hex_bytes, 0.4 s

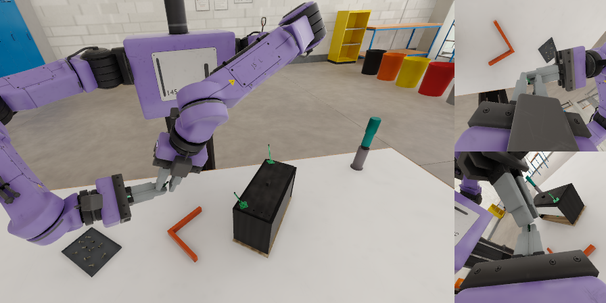R -171 338 353, 82 20 54, 35 57 -74, 4. L -149 314 344, -49 87 7, -85 -46 -25, 18. Base. Camera 1334, -2 56 83, 100 4 0

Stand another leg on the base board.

800800800800800800FF78057F780B800800800FFB800800800
